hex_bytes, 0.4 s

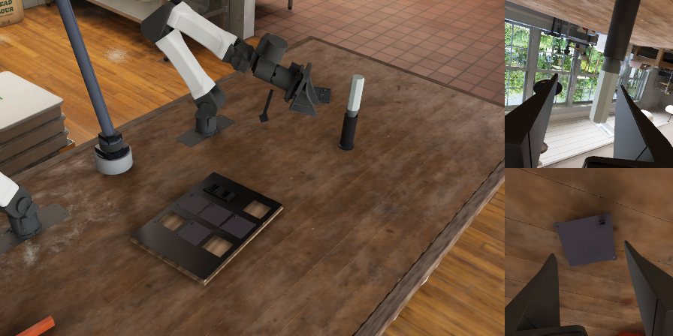R -694 847 574, 0 100 0, 19 0 98, 75. L 199 741 1270, 92 34 -17, 17 2 98, 66. Camera 883, 2 60 80, 100 -4 0

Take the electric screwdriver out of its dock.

8008008008008008000087619019775BB5817FC1FB
